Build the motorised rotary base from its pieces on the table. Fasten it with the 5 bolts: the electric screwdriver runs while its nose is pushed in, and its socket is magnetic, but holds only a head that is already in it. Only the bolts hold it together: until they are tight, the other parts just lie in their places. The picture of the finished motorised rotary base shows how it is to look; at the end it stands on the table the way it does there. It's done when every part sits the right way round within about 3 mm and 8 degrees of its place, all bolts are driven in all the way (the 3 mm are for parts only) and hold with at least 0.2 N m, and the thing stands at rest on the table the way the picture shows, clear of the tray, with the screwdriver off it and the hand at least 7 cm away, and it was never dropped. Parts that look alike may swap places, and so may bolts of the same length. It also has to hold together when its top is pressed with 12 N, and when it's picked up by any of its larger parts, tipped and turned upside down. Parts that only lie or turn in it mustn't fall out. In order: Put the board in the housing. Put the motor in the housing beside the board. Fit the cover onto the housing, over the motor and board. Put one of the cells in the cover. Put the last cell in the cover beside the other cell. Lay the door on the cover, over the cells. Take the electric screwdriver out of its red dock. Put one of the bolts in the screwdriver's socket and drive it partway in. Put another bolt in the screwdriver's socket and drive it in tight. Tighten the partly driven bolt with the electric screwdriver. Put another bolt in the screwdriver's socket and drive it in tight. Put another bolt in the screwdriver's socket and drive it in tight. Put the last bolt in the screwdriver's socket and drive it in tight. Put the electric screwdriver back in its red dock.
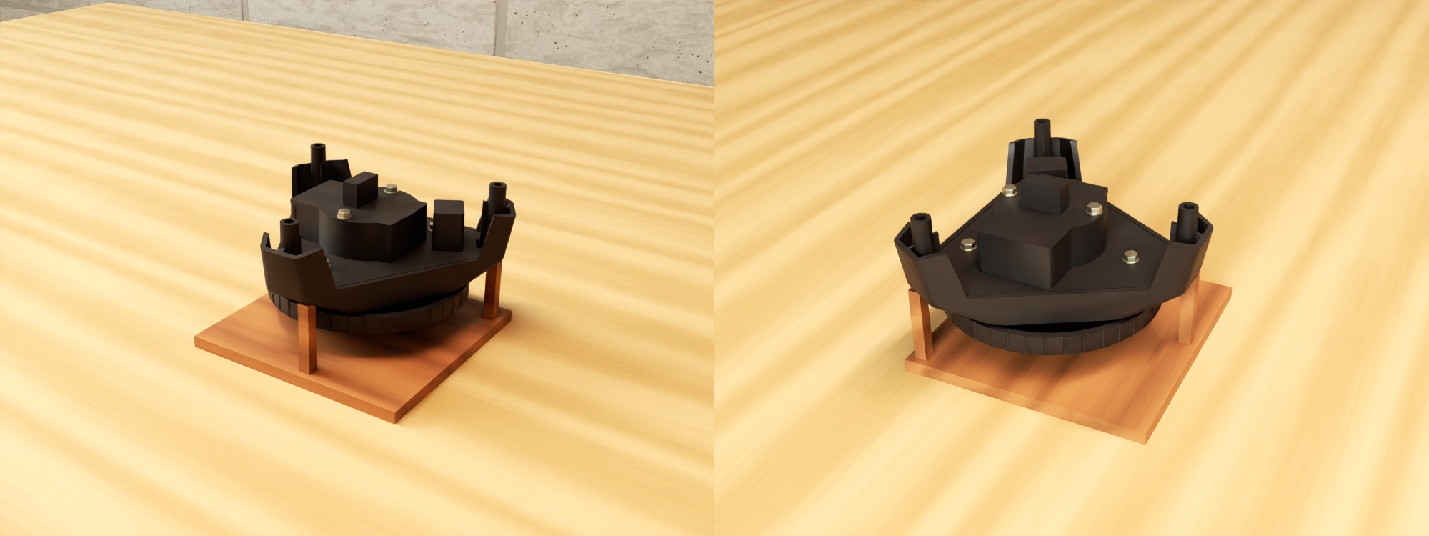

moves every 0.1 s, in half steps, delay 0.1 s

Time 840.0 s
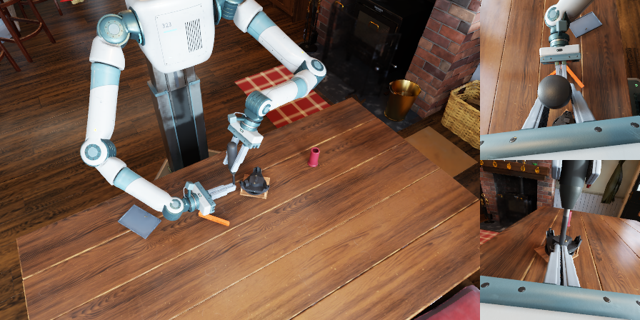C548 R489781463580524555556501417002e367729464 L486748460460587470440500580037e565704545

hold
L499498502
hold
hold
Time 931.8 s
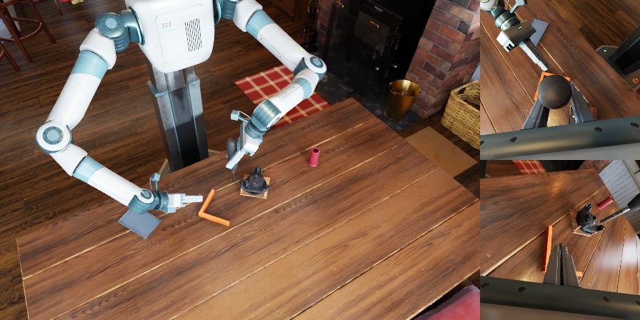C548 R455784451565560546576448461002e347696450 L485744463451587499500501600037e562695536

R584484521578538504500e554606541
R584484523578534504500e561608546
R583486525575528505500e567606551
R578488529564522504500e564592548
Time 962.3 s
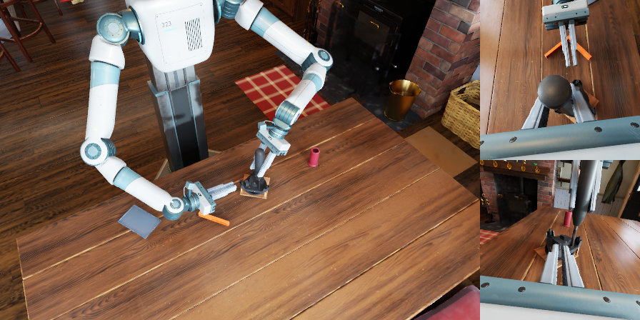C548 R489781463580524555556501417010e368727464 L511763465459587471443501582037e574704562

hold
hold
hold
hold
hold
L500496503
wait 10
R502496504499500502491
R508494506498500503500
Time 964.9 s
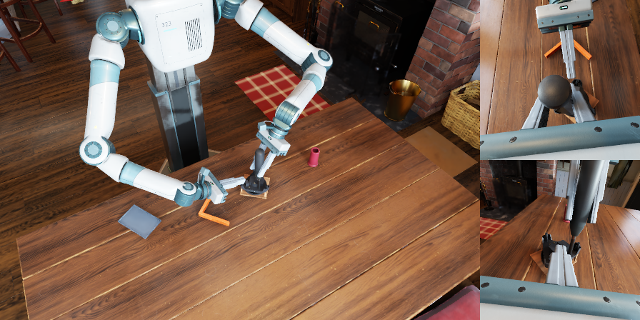C548 R499776468576539552556501417000e372719457 L511763466459587471443501582037e574704562

R554516538e555508502
R550518536
R541518532
R531518525
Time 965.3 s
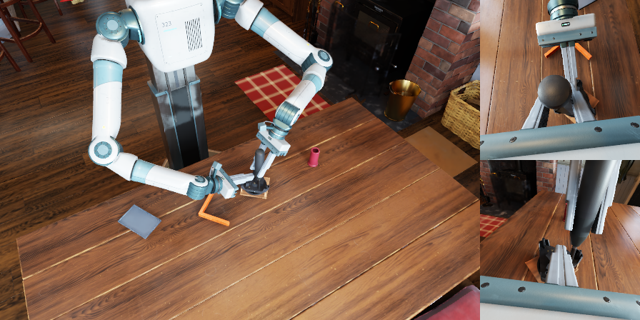C548 R508778474574542552557501418000e380720456 L511763465460587471443500582037e574704562

R520514517
R510510510
R504508505
L498504503
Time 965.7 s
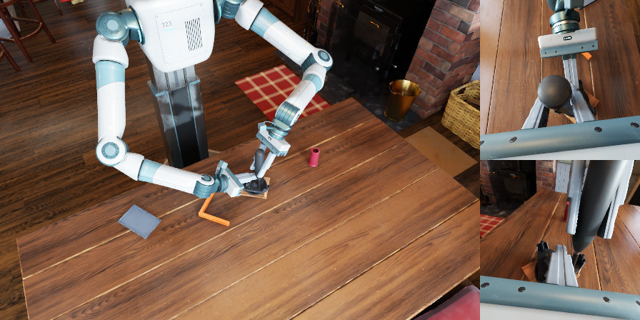C548 R512781477575542551556501417000e384722458 L511763465459587471443500582037e574704562

R499504502
hold
L499504502
hold
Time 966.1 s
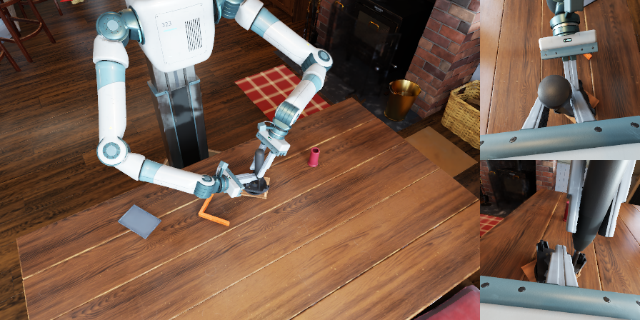C548 R513782477575542551556501417000e385722458 L511764466460587471442501582037e574704562

R499502502
hold
R499504502 L499504502
hold
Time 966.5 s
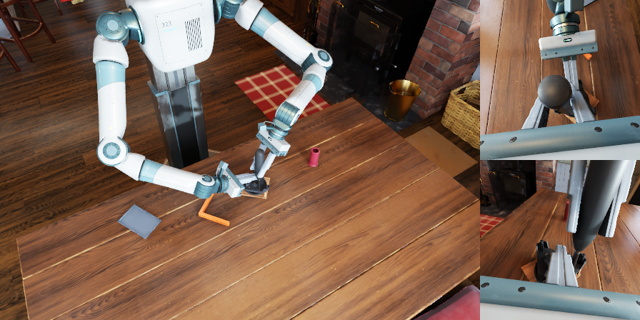C548 R513782477575542551556501417000e385722458 L511764465460587471443501582037e574705562

L499506502
hold
hold
hold
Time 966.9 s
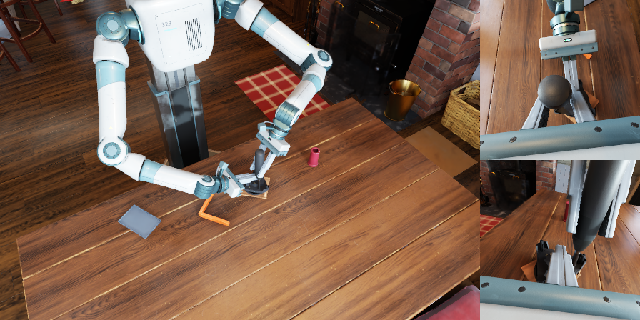C548 R513782477575542551556501417000e385723459 L511764465460587471443501582037e574705562

hold
hold
hold
hold
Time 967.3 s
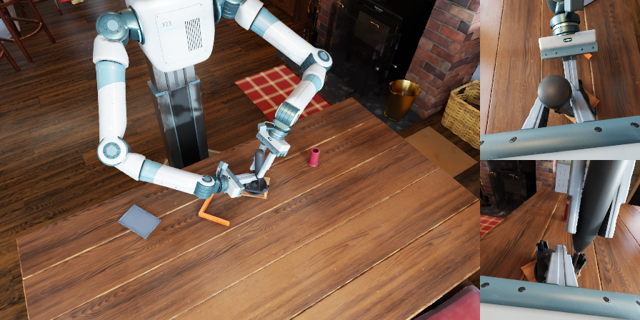C548 R513782477575542552556501417000e385723459 L511764465460587471443501582037e574705562

L500504503
hold
hold
hold
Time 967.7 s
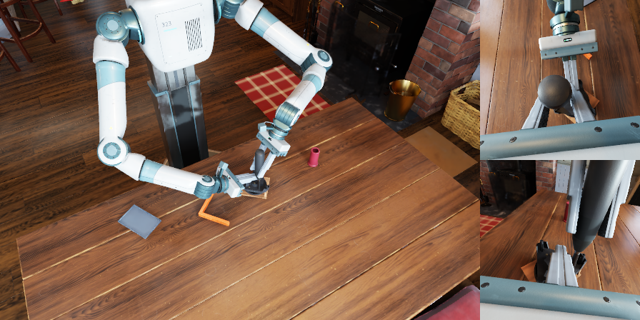C548 R513782477575542552556501417000e385723459 L511764465459587471443501582037e574705562

L499504502
hold
L499506502
hold
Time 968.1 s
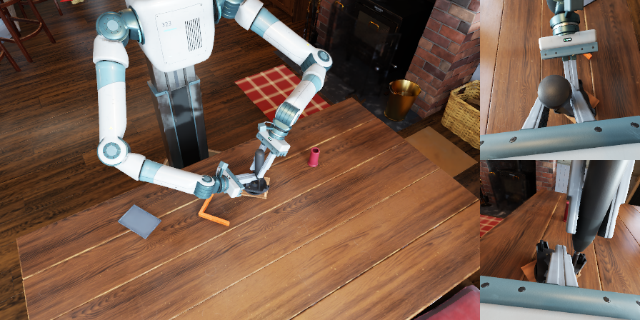C548 R513782477575542552556501417000e385723459 L511764465460587471443501582037e574705562

hold
hold
hold
hold
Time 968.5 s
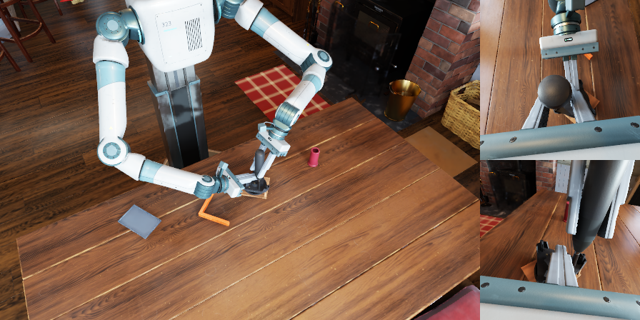C548 R513782477575542552556501417000e385723459 L511764465460587471442501581037e574705562

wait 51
L499502502
L499500502
L499496502
L499492502
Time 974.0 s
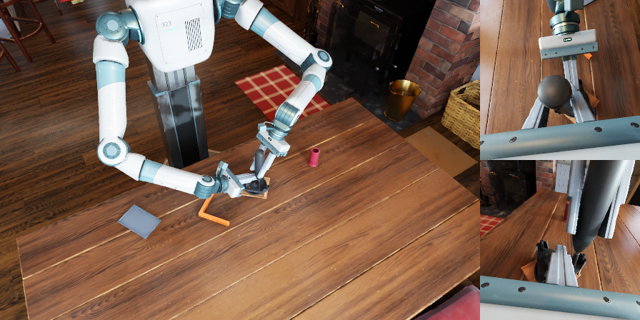C548 R513782477575542552556501417000e385723459 L511764465460587471443501582037e574705562

L499488502
L499486502
L498480503
L498472503
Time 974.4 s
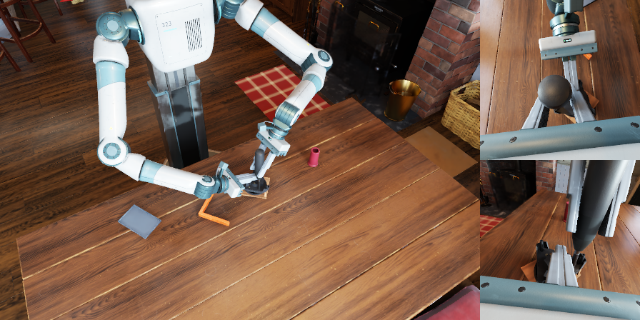C548 R513782477575542552556501417000e385723459 L511764465460587471443501582037e574705562

L499466504
R496502502 L500464503
R496498502 L500462500
R490490497 L500460500
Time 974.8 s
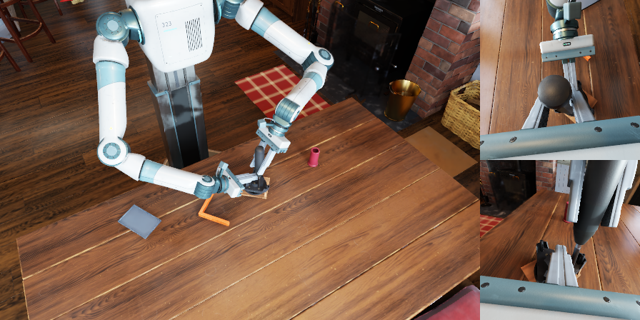C548 R513782477575542552556501417000e385723459 L511759466460587471443501582037e575703562

R480480490 L498458499
R466466478 L499456502
R449458468500500500540 L498456503
R433456457500500500540 L498458503
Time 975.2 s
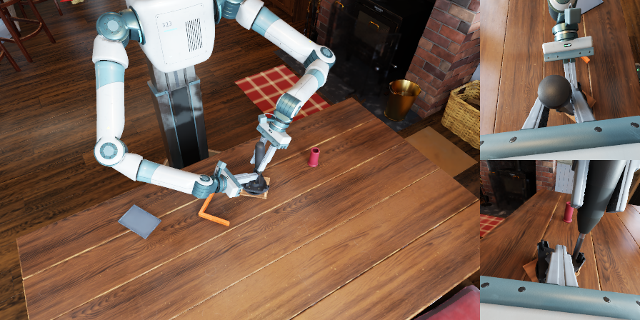C548 R510780475575542551556501417000e382721457 L511753465460587471443501582037e576700561

R419462449500500500540e434468482 L498460503
R408472446500500500533 L505462506500498500500
R401482446 L516466512501494498500
R395490444 L540474526504484498500
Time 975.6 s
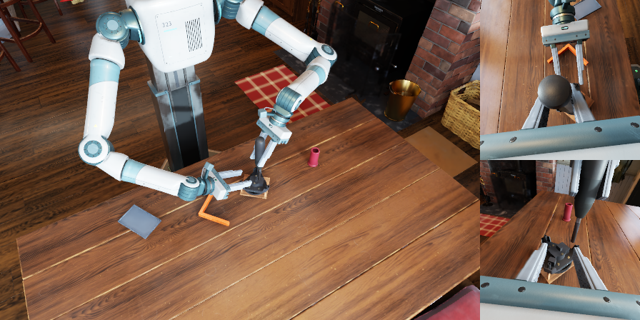C548 R498774467575543551556501417064e371716454 L511747466460587471442501582037e577697560

R390496441 L566484545505474496500
R385498437e431482507 L588492559505464496500
R383498436 L604498567505458496500
R386498440 L609500571504456498500
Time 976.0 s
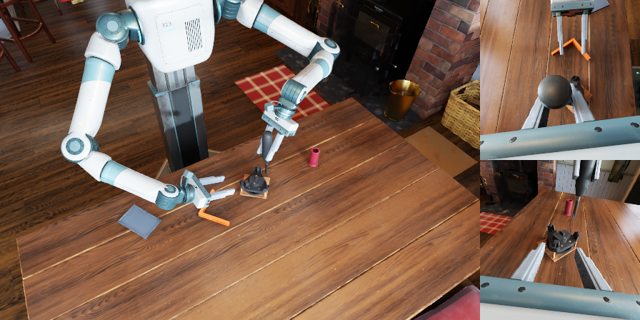C548 R481773457575543551556501417064e358713455 L520745471465588468433500574037e581695568

R393498443 L611502572502454497500
R412498451 L611502575502454497500
R434498462 L612500573501454498500e525470609
R456498479 L614500574501454498500
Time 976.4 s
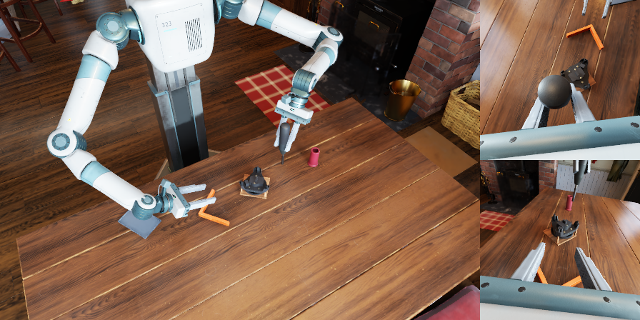C548 R464773448575542551556501417064e348710457 L538745482475589462416500555037e587692586

R477498488 L616500576498454499500
L611500575497456500500
L608498573496456499500
L603498569496458499500
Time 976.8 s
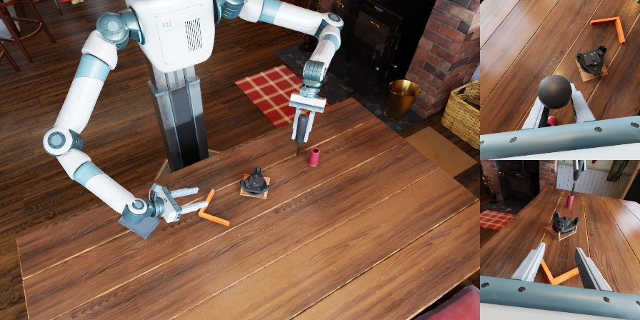C548 R458773444575542551556501417064e346709457 L556746494486589457405500531037e590686605

L600498567494458501500
L584496558494464501500
L565496547494472501500
L541494529
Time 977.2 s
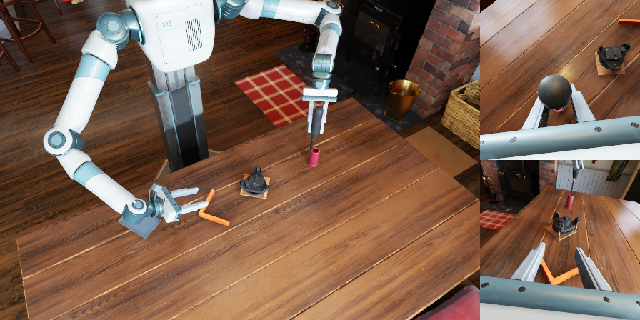C548 R458773444575542551556501417064e346709457 L573746505496588452400500509037e590680620

hold
L507496507500496500500
hold
hold
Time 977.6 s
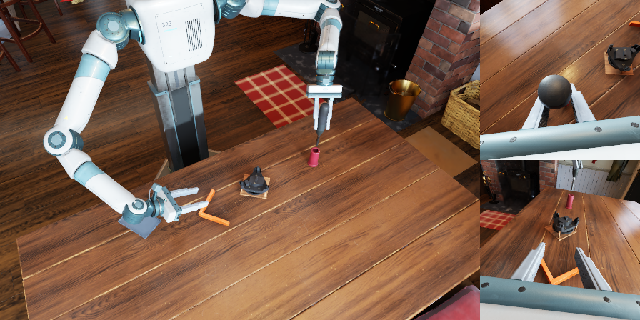C548 R458773444575542551556501417064e346709457 L578746508499587451400500501037e589678625

hold
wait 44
L497498500
L497504500
L497514500
